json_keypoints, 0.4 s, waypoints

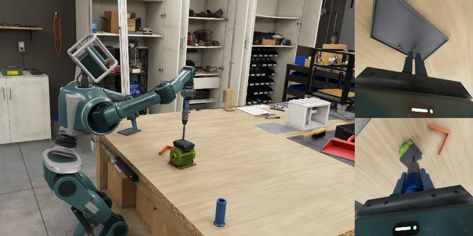R 533 -168 312, -1 0 -100, 34 94 0, 35. L 489 431 28, 18 -17 -97, 68 73 0, 8. Base. Camera -415 -1737 795, 48 83 -28, 87 -48 6
{"right": {"points": [534.2, -168.0, 432.4, 524.0, -194.1, 312.5, 542.5, -142.3, 312.3]}, "left": {"points": [468.2, 450.5, 144.3, 499.0, 440.8, 27.9, 479.7, 420.2, 27.9]}, "base": [0.0, 0.0, 0.000]}

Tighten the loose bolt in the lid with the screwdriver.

{"right": {"points": [547.6, -131.0, 430.5, 544.2, -140.5, 310.5, 550.9, -121.6, 310.5]}, "left": {"points": [467.9, 450.5, 144.7, 499.1, 441.0, 28.3, 479.2, 419.8, 28.3]}, "base": [0.0, -0.2, 0.000]}
